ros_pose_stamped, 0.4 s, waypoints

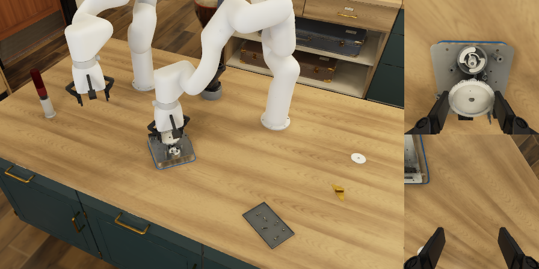R 470 -270 964, 0 0 -100, 71 -71 0, 85. L 408 8 842, 0 -1 -100, 72 -70 0, 72. Camera 1240 533 1739, -67 -31 -68, -43 90 0
right_pose: {position: {x: 0.4696, y: -0.2696, z: 0.9642}, orientation: {x: 0.924, y: 0.382, z: 0.001, w: 0.002}}
right_gripper: {position: 0.0855}
left_pose: {position: {x: 0.4078, y: 0.0079, z: 0.8416}, orientation: {x: 0.921, y: 0.389, z: -0.003, w: 0.002}}
left_gripper: {position: 0.0720}

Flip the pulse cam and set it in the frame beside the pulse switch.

left_pose: {position: {x: 0.4078, y: 0.0082, z: 0.8374}, orientation: {x: 0.921, y: 0.390, z: -0.003, w: 0.002}}
left_gripper: {position: 0.0630}
